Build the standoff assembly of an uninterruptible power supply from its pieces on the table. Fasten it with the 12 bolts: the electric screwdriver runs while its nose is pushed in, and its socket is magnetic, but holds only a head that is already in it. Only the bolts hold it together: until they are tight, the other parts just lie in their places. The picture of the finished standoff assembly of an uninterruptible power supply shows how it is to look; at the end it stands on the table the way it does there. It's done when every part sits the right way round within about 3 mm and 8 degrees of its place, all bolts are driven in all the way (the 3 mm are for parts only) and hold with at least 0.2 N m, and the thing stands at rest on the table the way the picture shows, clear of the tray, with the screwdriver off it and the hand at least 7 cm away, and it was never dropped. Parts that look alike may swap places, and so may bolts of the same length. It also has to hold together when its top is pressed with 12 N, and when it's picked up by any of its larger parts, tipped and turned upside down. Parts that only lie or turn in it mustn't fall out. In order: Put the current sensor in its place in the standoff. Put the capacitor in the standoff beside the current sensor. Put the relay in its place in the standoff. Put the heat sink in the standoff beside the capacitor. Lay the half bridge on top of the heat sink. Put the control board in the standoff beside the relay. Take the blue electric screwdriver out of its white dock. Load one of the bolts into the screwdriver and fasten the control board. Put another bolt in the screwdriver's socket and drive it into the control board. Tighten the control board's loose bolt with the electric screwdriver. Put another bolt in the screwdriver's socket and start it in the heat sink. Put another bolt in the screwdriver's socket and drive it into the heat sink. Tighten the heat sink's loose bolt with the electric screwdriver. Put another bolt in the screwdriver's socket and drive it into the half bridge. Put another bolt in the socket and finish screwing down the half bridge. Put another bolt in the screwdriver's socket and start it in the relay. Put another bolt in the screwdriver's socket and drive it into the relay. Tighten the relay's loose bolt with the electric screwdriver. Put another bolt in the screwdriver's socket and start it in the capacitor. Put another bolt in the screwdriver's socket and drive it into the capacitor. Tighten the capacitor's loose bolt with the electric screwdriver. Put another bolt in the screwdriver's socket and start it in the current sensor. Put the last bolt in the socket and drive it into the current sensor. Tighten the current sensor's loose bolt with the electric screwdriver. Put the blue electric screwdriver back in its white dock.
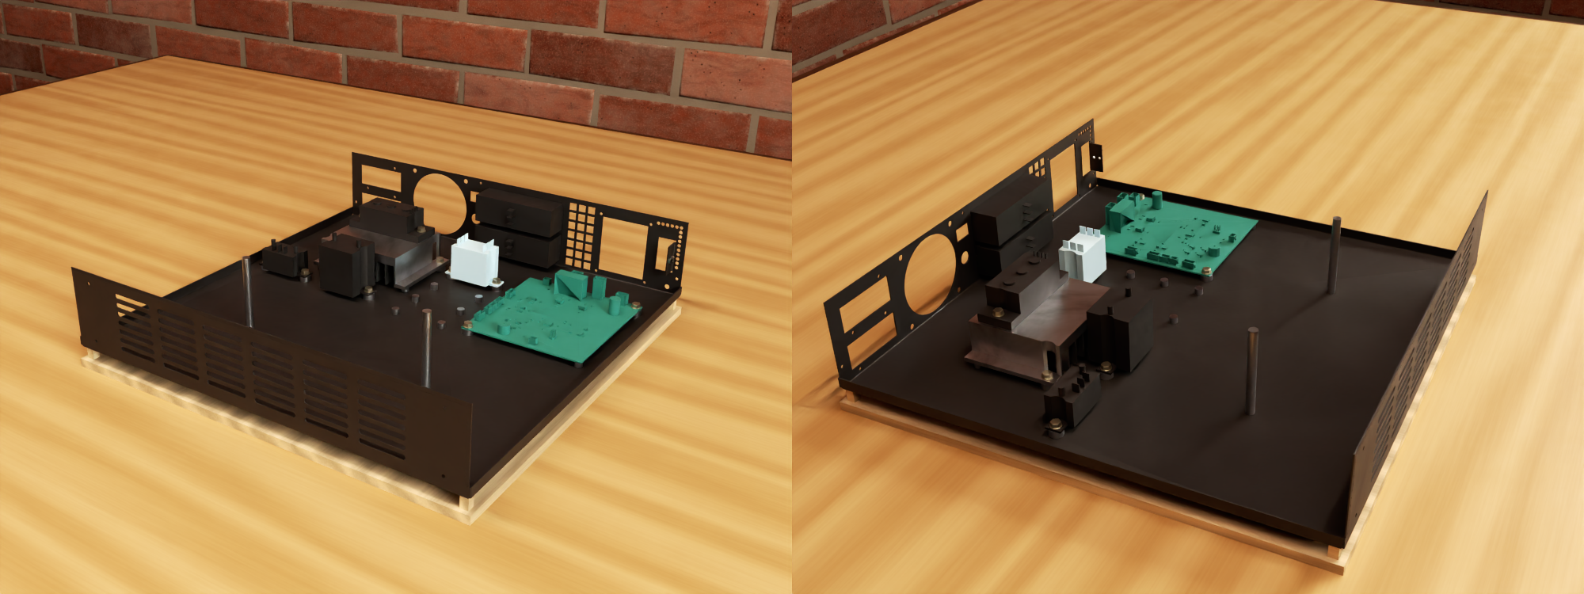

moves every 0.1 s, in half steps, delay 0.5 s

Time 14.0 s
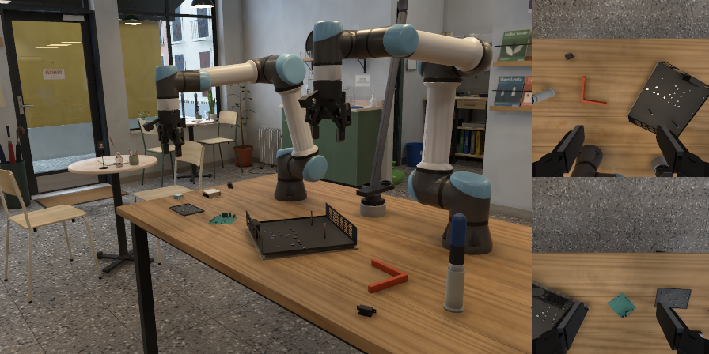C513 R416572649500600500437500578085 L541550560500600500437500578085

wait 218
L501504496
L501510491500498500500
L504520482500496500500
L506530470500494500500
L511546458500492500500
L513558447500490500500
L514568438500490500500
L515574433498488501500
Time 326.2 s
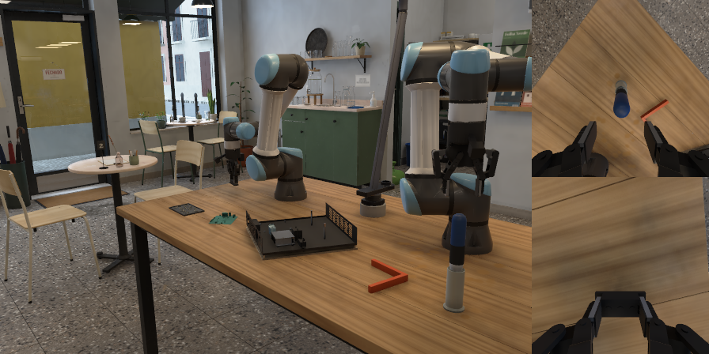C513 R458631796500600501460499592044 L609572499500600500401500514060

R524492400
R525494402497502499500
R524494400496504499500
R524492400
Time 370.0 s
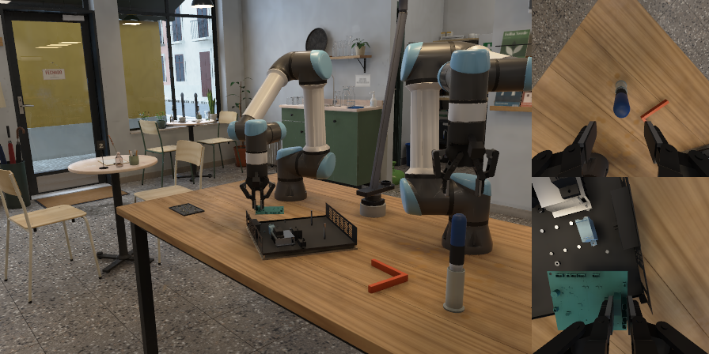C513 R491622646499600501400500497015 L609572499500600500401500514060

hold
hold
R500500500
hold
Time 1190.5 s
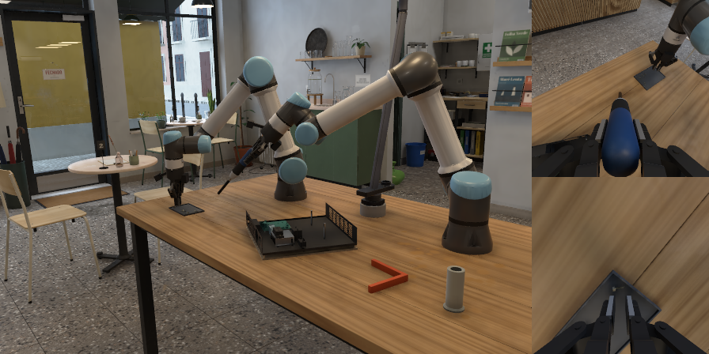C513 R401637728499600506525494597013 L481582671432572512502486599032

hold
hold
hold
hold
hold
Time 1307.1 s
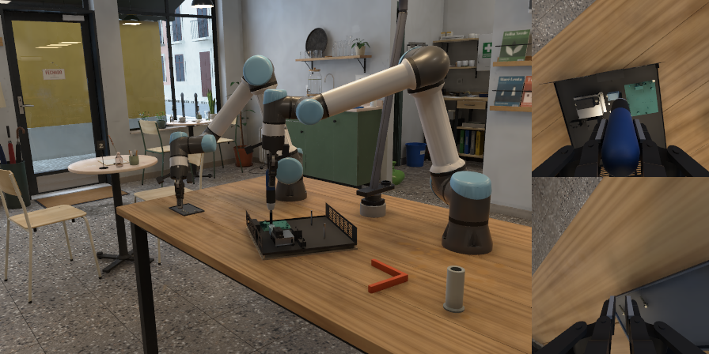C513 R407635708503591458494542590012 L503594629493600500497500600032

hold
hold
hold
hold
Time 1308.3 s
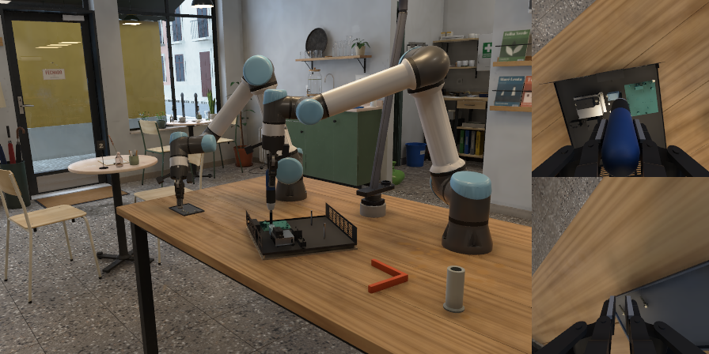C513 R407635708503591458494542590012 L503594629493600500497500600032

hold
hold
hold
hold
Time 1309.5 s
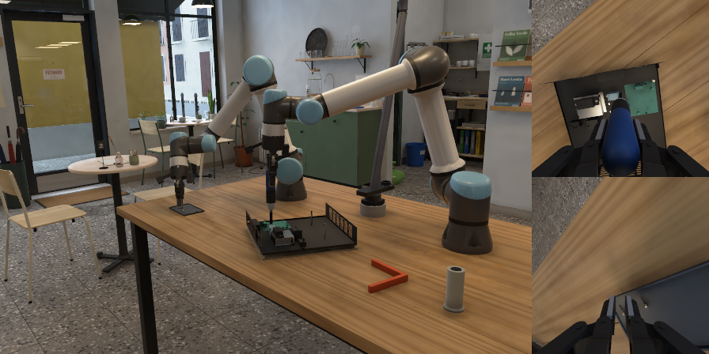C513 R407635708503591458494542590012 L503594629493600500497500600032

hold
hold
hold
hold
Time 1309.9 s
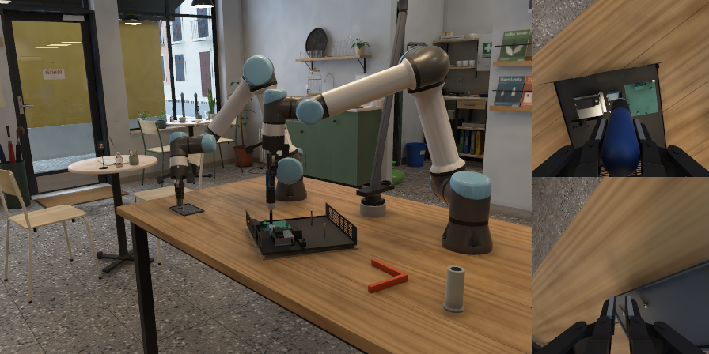C513 R407635708503591458494542590012 L503594629493600500497500600032

hold
hold
hold
hold
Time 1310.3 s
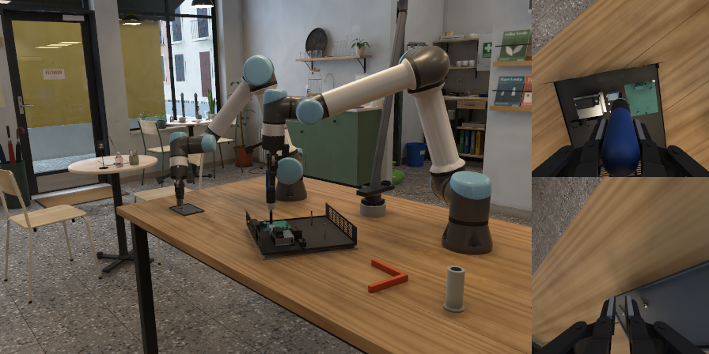C513 R407635708503591458494542590012 L503594629493600500497500600032

hold
hold
hold
hold
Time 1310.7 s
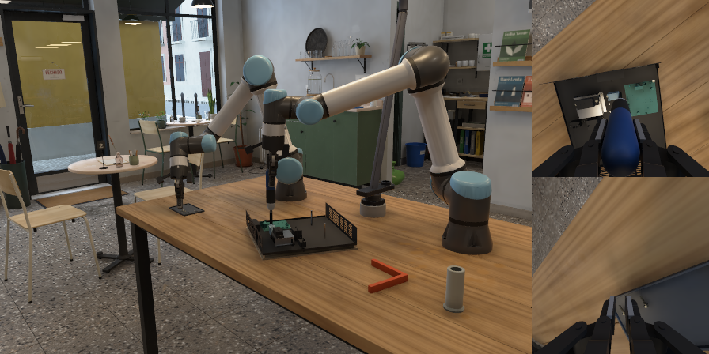C513 R407635708503591458494542590012 L503594629493600500497500600032

hold
hold
hold
hold
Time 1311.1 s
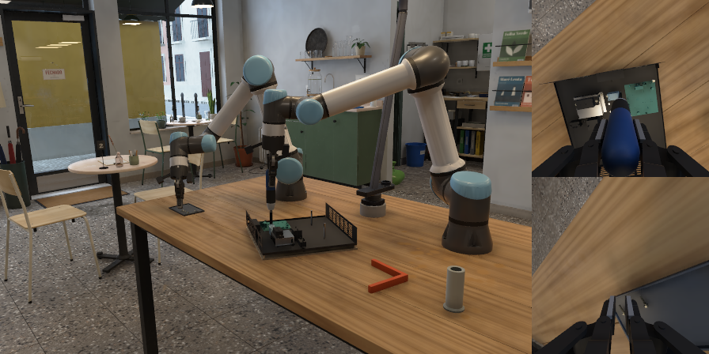C513 R407635708503591458494542590012 L503594629493600500497500600032

hold
hold
hold
hold
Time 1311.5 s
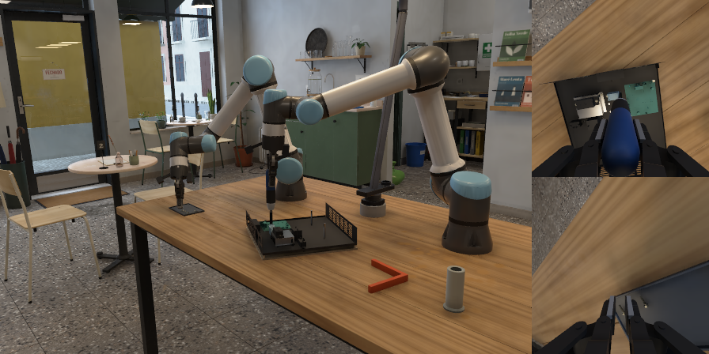C513 R407635708503591458494542590012 L503594629493600500497500600032

hold
hold
hold
hold
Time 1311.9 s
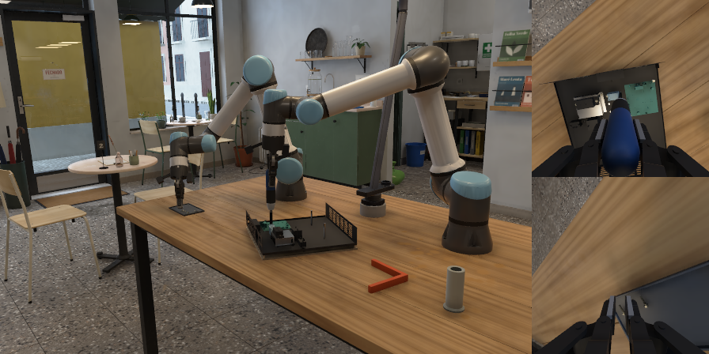C513 R407635708503591458494542590012 L503594629493600500497500600032

hold
hold
hold
hold
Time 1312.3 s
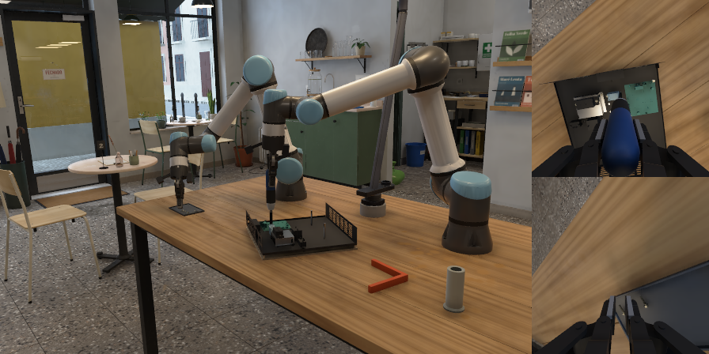C513 R407635708503591458494542590012 L503594629493600500497500600032

hold
hold
hold
hold
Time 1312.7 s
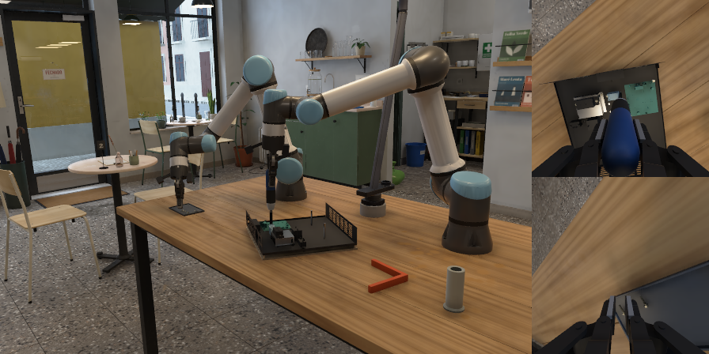C513 R407635708503591458494542590012 L503594629493600500497500600032

hold
hold
hold
hold
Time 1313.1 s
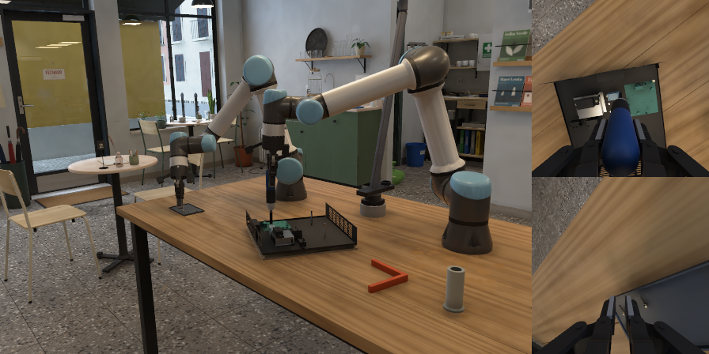C513 R407635708503591458494542590012 L503594629493600500497500600032

hold
hold
hold
hold
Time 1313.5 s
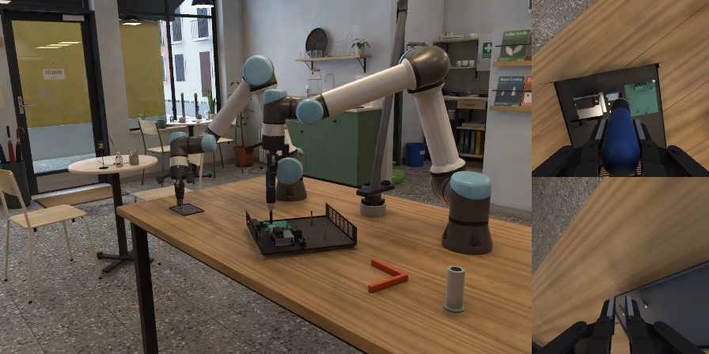C513 R407635708503591458494542590012 L503594629493600500497500600032

hold
hold
hold
hold
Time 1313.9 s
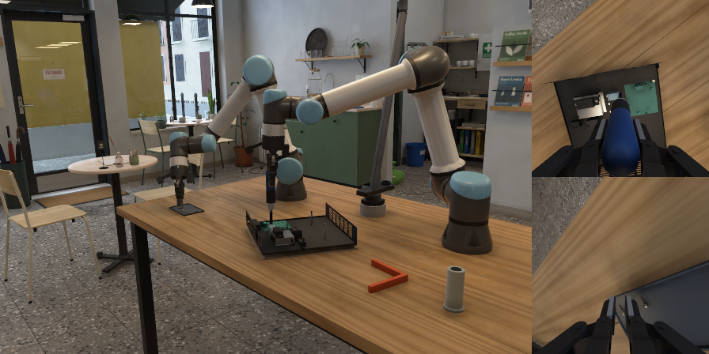C513 R407635708503591458494542590012 L503594629493600500497500600032

hold
hold
hold
hold
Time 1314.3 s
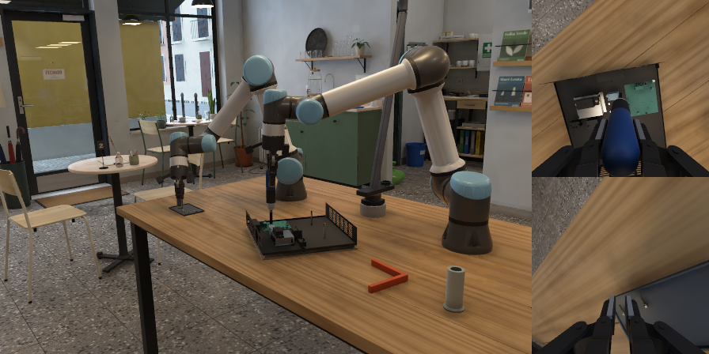C513 R407635708503591458494542590012 L503594629493600500497500600032

hold
hold
L502504499
L502500499
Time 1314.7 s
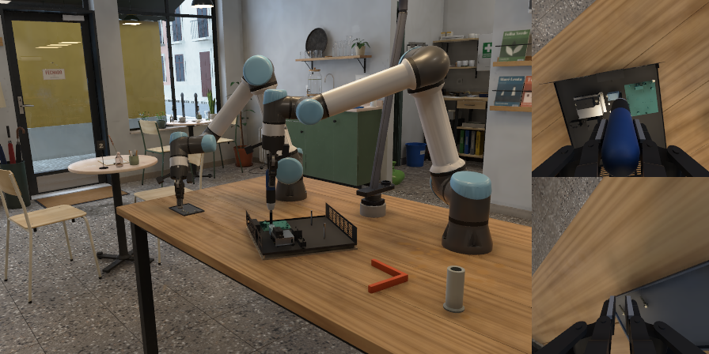C513 R407635708503591458494542590012 L503594629493600500497500600032

L502498499
L500498500
hold
hold
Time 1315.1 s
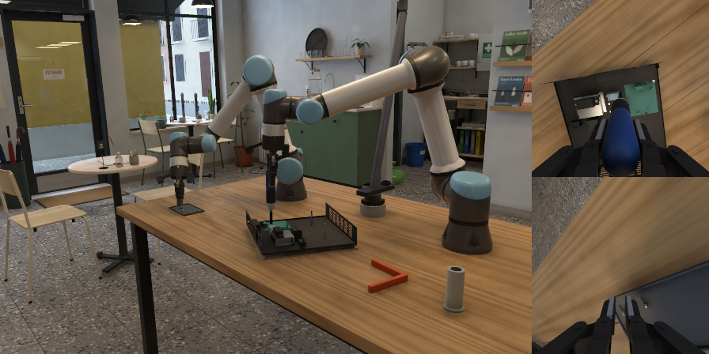C513 R407635708503591458494542590012 L503594629493600500497500600032

hold
hold
L500504500
L500506500
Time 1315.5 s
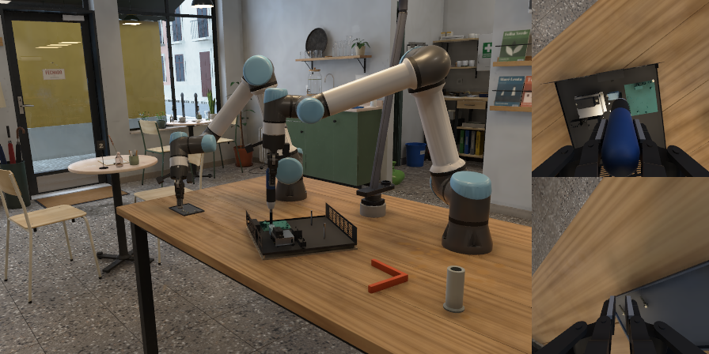C513 R407635708503591458494542590012 L503593629493600500497499600032

L500510500
L500510500
hold
hold
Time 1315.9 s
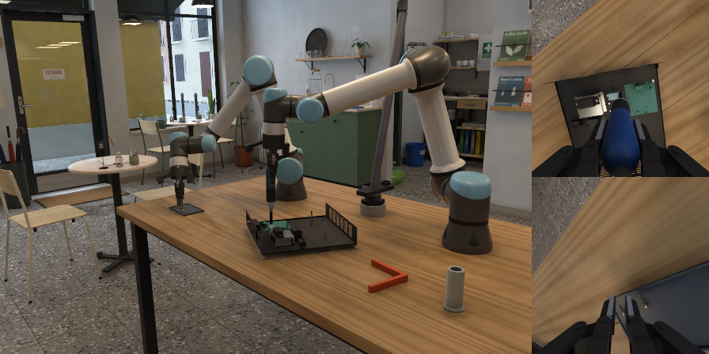C513 R407635708503591458494542590012 L503593629493600500497500600032

hold
hold
hold
hold
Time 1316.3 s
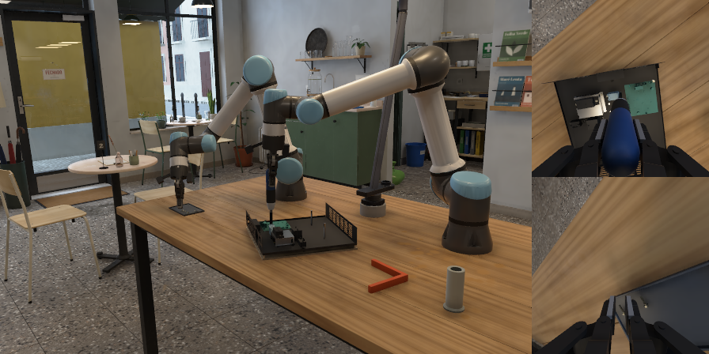C513 R407635708503591458494542590012 L503594629493600500496500600032

hold
hold
hold
hold
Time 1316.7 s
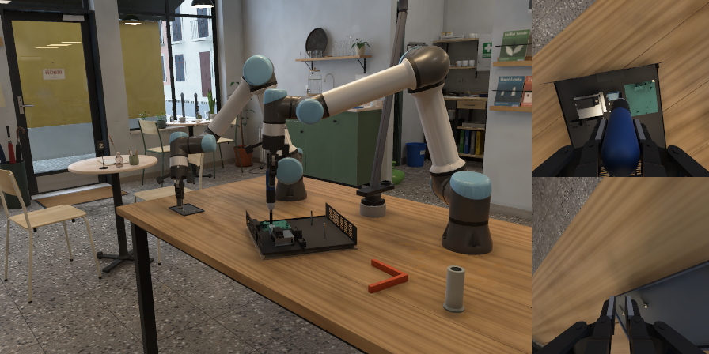C513 R407635708503591458494542590012 L503594629493600500497500600032

hold
hold
hold
hold
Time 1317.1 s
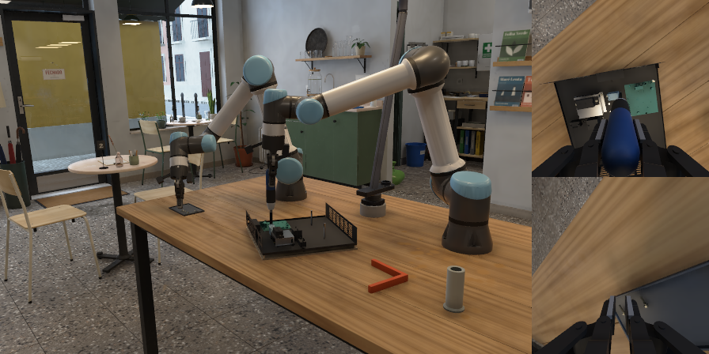C513 R407635708503591458494542590012 L503594629493600500497500600032

hold
hold
hold
hold
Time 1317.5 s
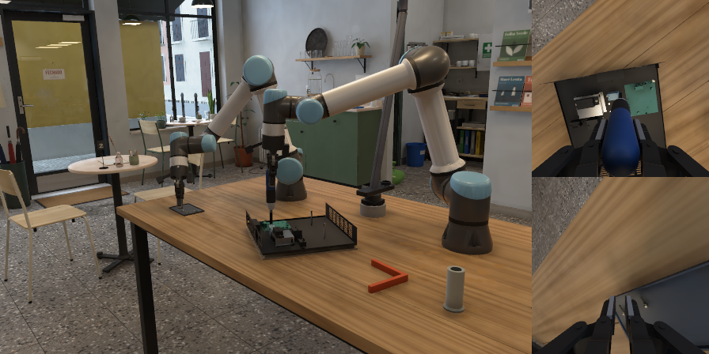C513 R407635708503591458494542590012 L503594629493600500497500600032

hold
hold
hold
hold
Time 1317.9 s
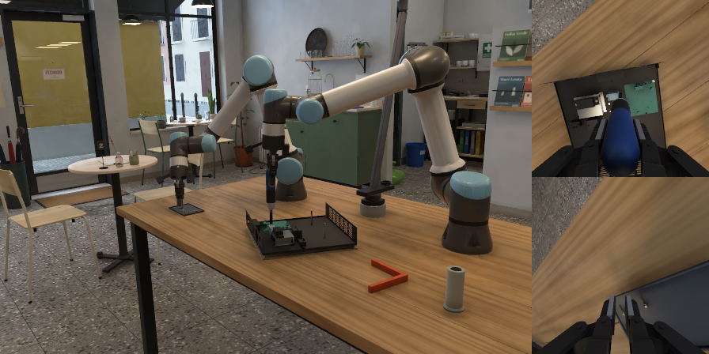C513 R407635708503591458494542590012 L503594629493600500497500600032

hold
hold
hold
hold
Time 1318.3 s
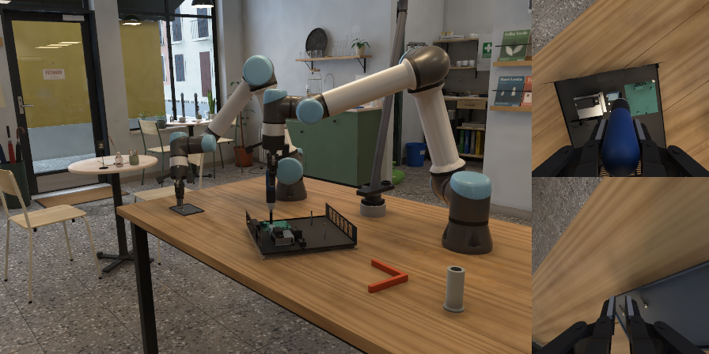C513 R407635708503591458494542590012 L503594629493600500497500600032

hold
hold
hold
hold
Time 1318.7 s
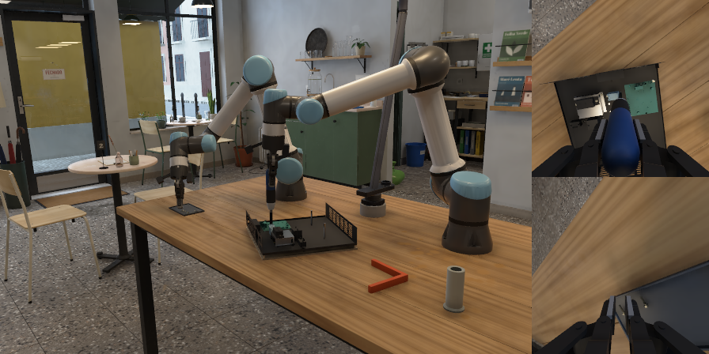C513 R407635708503591458494542590012 L503594629493600500497500600032

hold
hold
hold
hold
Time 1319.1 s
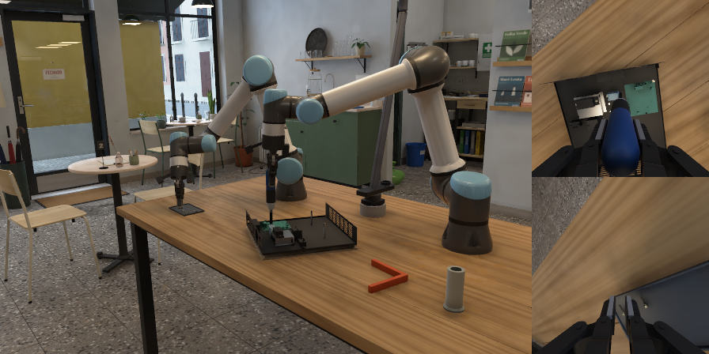C513 R407635708503591458494542590012 L503594629493600500497500600032

hold
hold
hold
hold
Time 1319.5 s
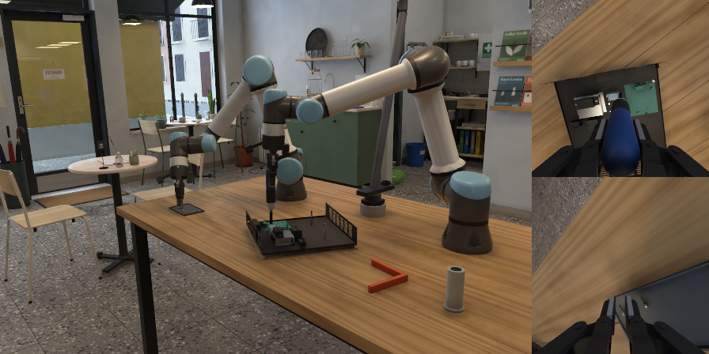C513 R407635708503591458494542590012 L503594629493600500497500600032

hold
hold
hold
hold
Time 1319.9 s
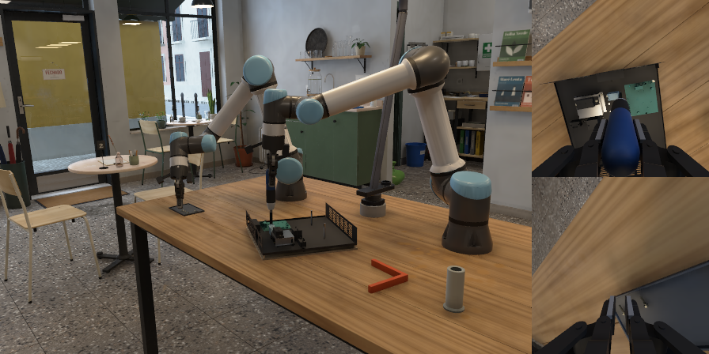C513 R407635708503591458494542590012 L503594629493600500497500600032

hold
hold
hold
hold
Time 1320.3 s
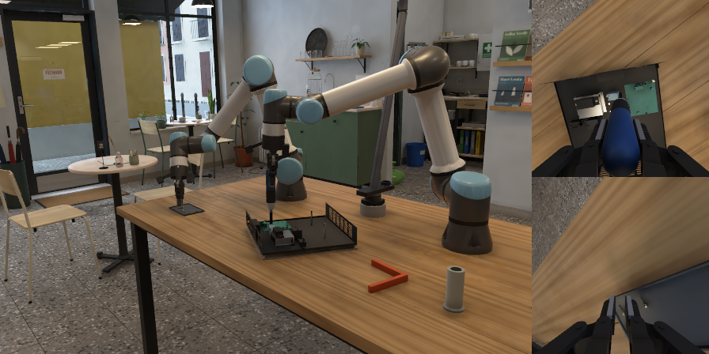C513 R407635708503591458494542590012 L503594629493600500497500600032

hold
hold
hold
hold
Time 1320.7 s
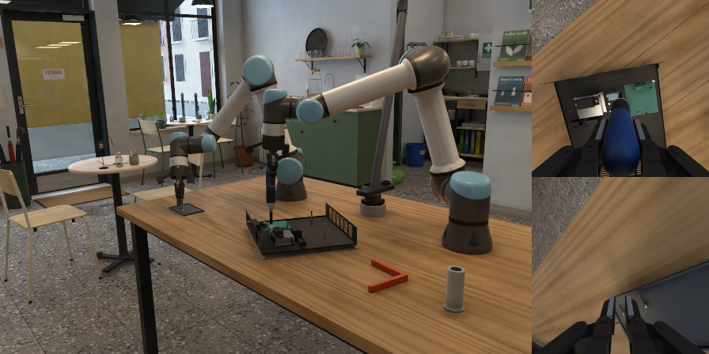C513 R407635708503591458494542590012 L503594629493600500497500600032

hold
hold
hold
hold
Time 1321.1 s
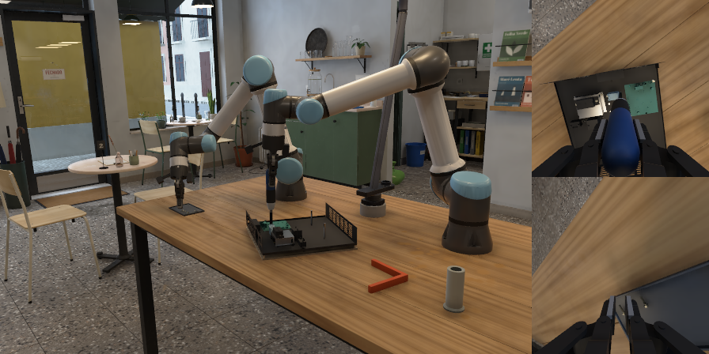C513 R407635708503591458494542590012 L503594629493600500497500600032

hold
hold
hold
hold
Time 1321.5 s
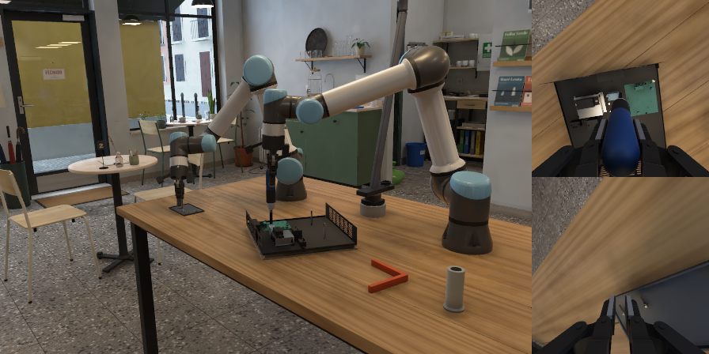C513 R407635708503591458494542590012 L503594629493600500497500600032

hold
hold
hold
hold
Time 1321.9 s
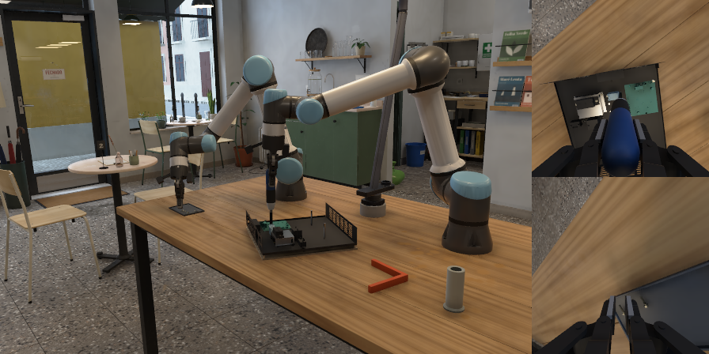C513 R407635708503591458494542590012 L503594629493600500497500600032

hold
hold
hold
hold
